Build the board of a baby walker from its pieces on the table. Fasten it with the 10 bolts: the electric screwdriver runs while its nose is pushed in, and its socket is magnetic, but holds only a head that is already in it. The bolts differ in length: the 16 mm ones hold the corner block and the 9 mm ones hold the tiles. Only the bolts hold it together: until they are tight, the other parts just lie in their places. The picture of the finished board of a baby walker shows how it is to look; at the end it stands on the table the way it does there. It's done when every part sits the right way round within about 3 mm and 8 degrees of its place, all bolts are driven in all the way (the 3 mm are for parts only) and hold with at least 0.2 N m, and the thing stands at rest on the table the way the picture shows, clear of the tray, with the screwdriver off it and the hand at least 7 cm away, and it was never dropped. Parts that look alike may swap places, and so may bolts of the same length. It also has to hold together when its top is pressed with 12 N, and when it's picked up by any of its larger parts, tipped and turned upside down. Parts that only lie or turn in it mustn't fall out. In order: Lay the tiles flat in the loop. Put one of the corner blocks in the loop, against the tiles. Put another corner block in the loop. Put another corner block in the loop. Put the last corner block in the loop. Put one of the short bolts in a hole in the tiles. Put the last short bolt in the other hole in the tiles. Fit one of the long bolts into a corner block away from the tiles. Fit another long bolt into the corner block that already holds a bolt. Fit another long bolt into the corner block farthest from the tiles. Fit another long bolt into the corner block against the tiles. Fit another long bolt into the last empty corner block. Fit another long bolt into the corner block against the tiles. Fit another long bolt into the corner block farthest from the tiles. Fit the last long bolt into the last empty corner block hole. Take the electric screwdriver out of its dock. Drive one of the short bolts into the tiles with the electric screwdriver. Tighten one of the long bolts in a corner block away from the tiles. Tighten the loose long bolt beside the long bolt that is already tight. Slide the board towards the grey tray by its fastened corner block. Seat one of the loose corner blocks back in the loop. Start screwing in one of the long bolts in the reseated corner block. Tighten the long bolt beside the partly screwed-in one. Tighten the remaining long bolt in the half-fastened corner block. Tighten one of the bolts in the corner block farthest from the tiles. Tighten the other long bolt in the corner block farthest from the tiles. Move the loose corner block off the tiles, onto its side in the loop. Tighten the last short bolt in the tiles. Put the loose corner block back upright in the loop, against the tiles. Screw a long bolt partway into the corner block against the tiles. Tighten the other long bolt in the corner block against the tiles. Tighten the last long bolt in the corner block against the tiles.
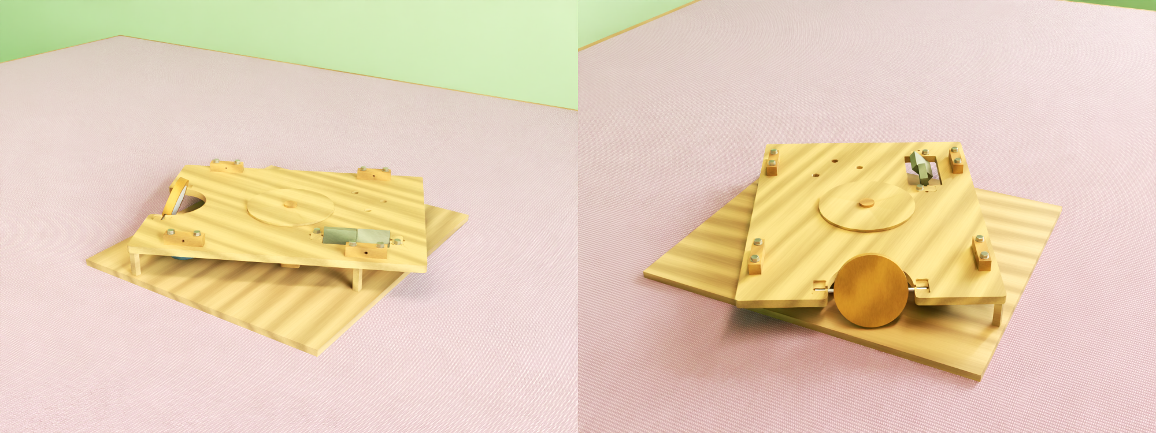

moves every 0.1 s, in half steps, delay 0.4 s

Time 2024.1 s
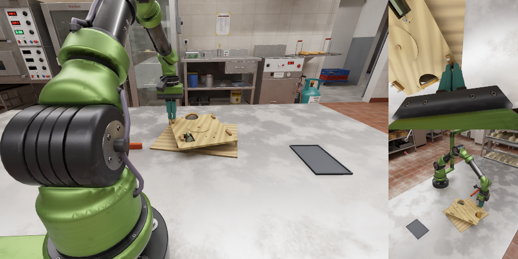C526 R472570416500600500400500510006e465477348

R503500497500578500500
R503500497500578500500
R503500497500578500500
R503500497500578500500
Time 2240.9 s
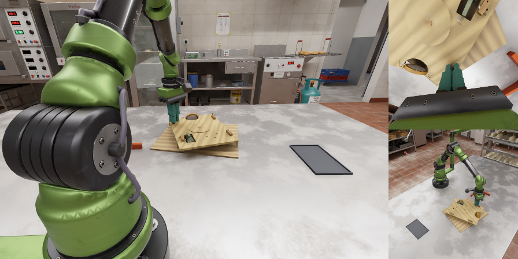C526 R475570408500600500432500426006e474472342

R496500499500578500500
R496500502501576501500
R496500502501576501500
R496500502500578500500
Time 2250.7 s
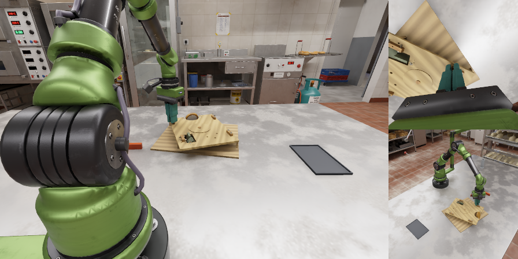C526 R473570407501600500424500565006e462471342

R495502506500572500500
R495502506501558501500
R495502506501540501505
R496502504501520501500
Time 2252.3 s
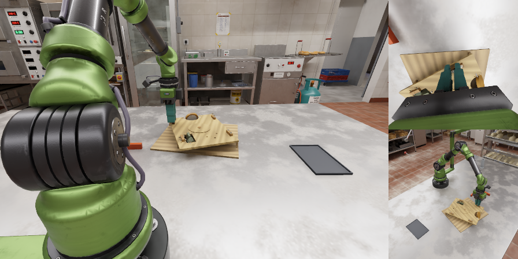C526 R472571409501600500508500600011e455473344

R503498497499422499500
R504500496499422499500
R503500497500424500500
R503500497500424500500
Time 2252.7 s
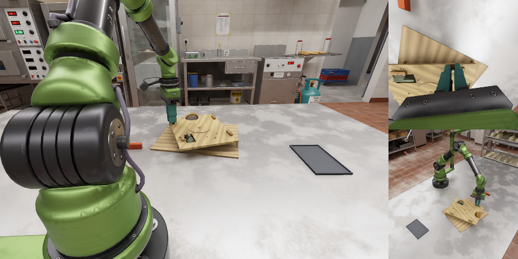C526 R473571408500600501451500587011e460472343

R503498497500422500500
R504500498500422500500
R504500501500422500500
R503502500499422499500
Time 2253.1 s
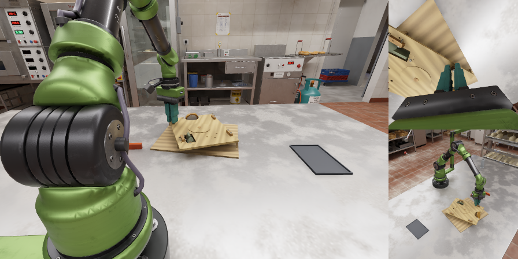C526 R473571407500600500412500547011e464471342

R503500500499424499500
R504500501500424500500
R504500504500422500500
R502500504500422500500
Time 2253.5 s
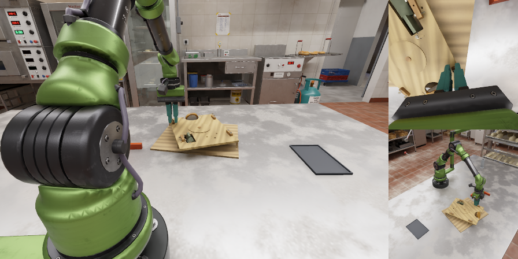C526 R474570407500600501400500491011e469471342

R500500503500422500500
R503500503500422500500
R503502503499422499500
R503502503499424499500
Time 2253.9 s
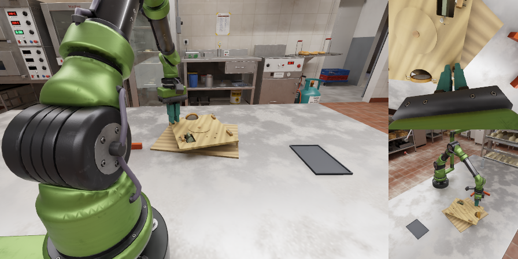C526 R475571408500600500421501439011e473471342

R502500504500424500500
R502498504500422500500
R499500504500422500500
R497500503500422500500
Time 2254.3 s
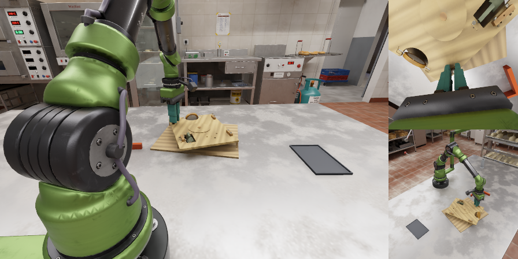C526 R475571408500600500467500406011e477472342

R497500503500428500500
R497500503500442500500
R500500503500460500500
R500500503500480500500
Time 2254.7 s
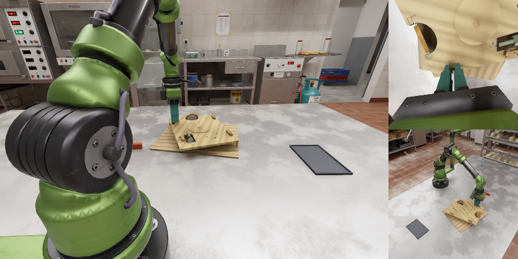C526 R475571409500600500524500403011e480474342

R500500500500494500500
hold
R500500500
hold
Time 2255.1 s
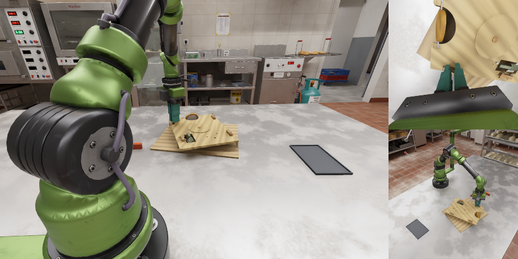C526 R475571409500600500560500420011e483475342

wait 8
R500500500500500500497
R500500500500500500508
hold
hold
R500500500500500500497
hold
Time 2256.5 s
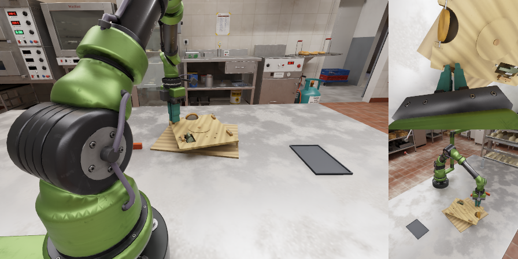C526 R475571410500600500564500423011e483475342

R499500501500500500497
hold
hold
hold
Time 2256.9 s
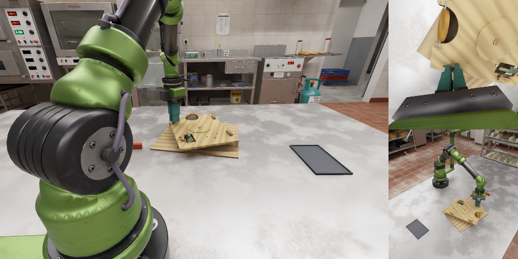C526 R475571410500600500564500423009e483475342

R500500500500504500500
R500500500500518500500
R500500500500538500500
R500500497500558500500
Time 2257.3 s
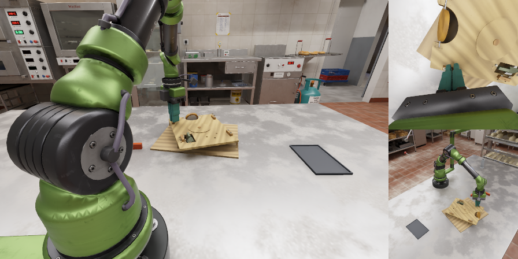C526 R475571410500600500564500423006e483475342

R500500497501570501500
R499500499501576501500
R499498499500578500500
R497498497500578500500
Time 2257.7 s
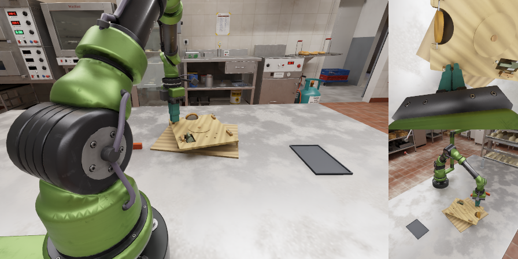C526 R475571409500600500553499415006e482475342

R497500497500578500500
R497500497500578500500
R497500497501578501500
R497500497501578501500
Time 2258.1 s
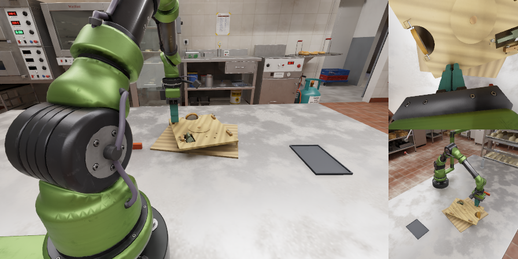C526 R475571409500600500502500400006e479473342

R497500500500578500500
R496500499500578500500
R496500499501578501500
R496500499501578501500
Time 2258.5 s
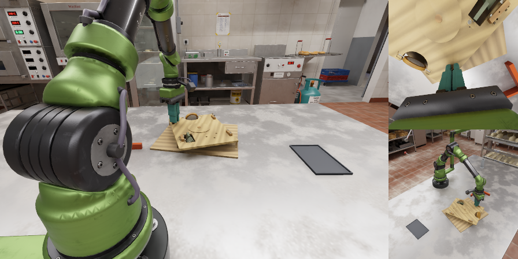C526 R475571408500600500447500415006e475472342

R497500500500576500500
R497500500500576500500
R497500500500578500500
R497500500500578500500
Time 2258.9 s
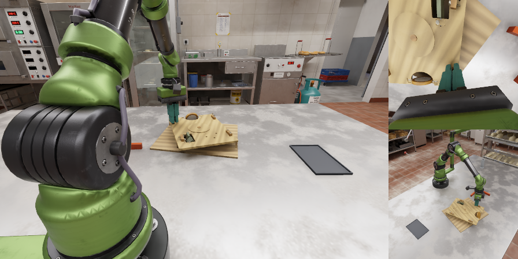C526 R474571407500600500409500458006e471471342

R499500501501578499500
R499500501501578499500
R499498501500578500500
R499498501500578500500
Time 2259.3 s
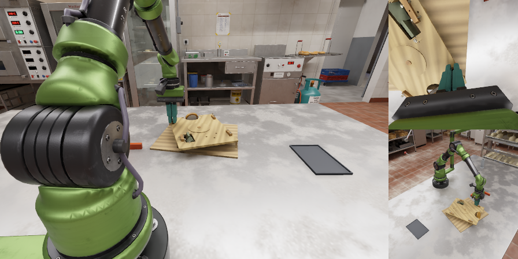C526 R473571407500600500401500513006e466471342

R500498503500578500500
R500500503500578500500
R500500503501578499500
R500500503501576499500
